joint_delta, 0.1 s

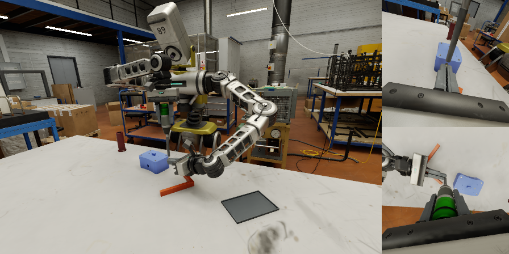R joints 99 -4 -83 81 -83 97 -111, 383 103 244, 1 0 -100, 29 -96 0, 35. L joints 55 51 -87 82 -22 66 -114, 386 114 73, -24 -95 -21, -97 24 0, 2. Torso joints 373. Base. Camera 934 491 406, -86 -44 -28, -44 90 -5

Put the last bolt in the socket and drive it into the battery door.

R497501497501497497499490 L500500500500500500500498
